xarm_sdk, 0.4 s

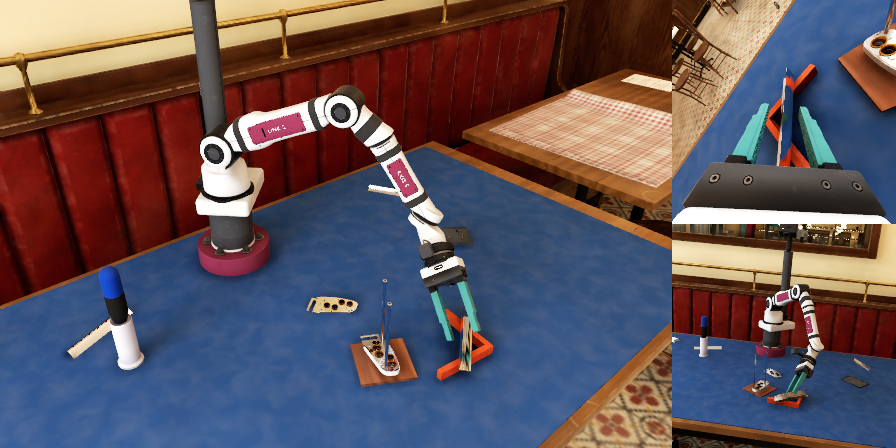R 517 -272 45, 30 -75 -58, -83 10 -56, 44. Camera 354 -1134 804, -8 85 -52, 100 9 0
arm.set_servo_cartesian([517.2, -272.4, 45.0, -136.4, -36.3, -126.2])
arm.set_gripper_position(465)

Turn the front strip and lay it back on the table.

arm.set_servo_cartesian([516.4, -272.9, 46.9, -136.4, -36.4, -126.4])
